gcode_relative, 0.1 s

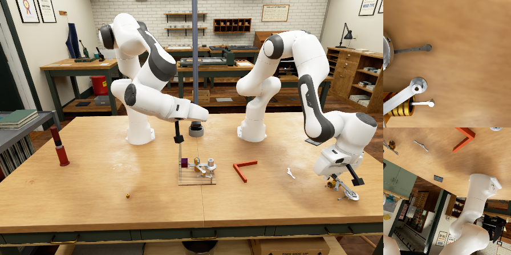R 531 -17 339, -43 75 -50, -73 -62 -30, 46. L 584 533 91, -14 -9 -99, 24 -97 6, 28. Camera 1300 -54 674, -90 2 -43, 2 100 -1

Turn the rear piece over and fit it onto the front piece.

T2 G91 G1 X1.3 Y19.1 Z-3.4 A0.0 B0.3 C0.3 S27.6
